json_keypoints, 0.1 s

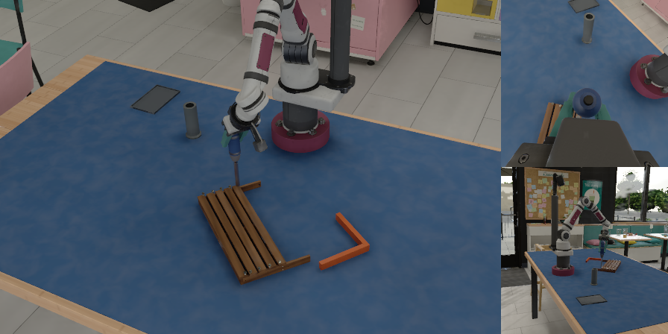R 298 -52 167, -35 -47 -81, -81 59 1, 30. Camera 1446 665 1130, -68 -40 -61, -46 88 -6
{"arm": {"points": [339.8, 3.9, 264.5, 318.2, -66.9, 166.8, 277.8, -37.2, 167.1]}}

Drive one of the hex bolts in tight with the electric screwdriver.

{"arm": {"points": [339.4, 3.3, 262.4, 306.1, -58.3, 164.5, 289.6, -46.2, 164.6]}}
